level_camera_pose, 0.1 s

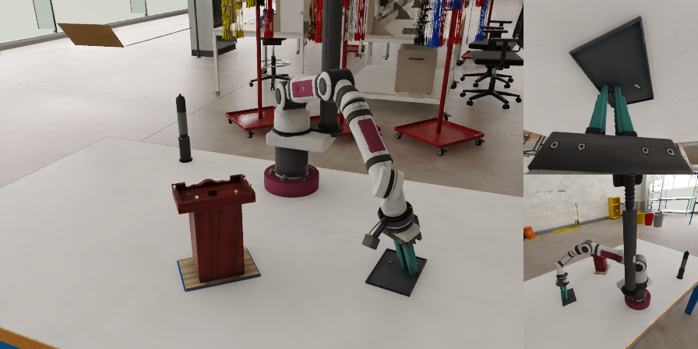R 316 632 891, 32 93 19, -50 0 86, 10. Camera 649, -1 41 91, 100 2 0
R579658473532593519450500586010

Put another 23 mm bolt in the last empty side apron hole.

R579658473532593518450500586000
